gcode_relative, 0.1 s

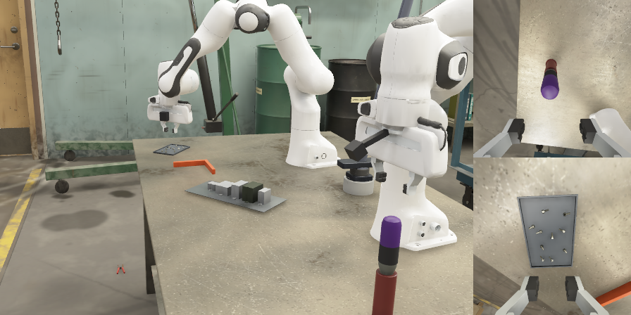R 560 -617 855, -1 0 -100, -77 63 1, 30. L 302 716 1049, 1 0 -100, 19 -98 0, 64. Camera 793 1525 1346, -23 -93 -27, -97 23 1

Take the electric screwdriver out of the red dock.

T2 G91 G1 X0.0 Y0.4 Z-11.1
